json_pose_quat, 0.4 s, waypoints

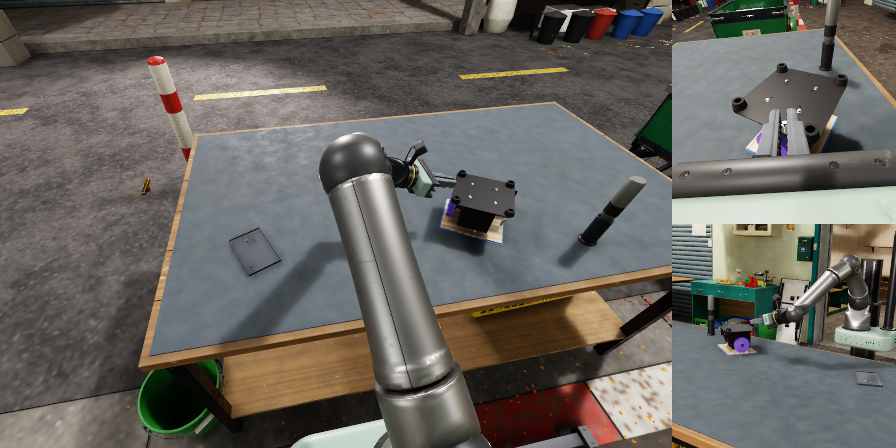R 632 -296 156, 0 -96 -29, -100 0 0, 6. Base. Camera 12 135 694, 69 -13 -71, -18 -98 0
{"arm": {"position": [0.632, -0.296, 0.156], "rotation": [0.420, 0.571, -0.567, 0.421], "gripper": 0.006}, "base": [0.000, 0.000, 0.000]}

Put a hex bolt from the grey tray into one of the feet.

{"arm": {"position": [0.607, -0.303, 0.153], "gripper": 0.000}}
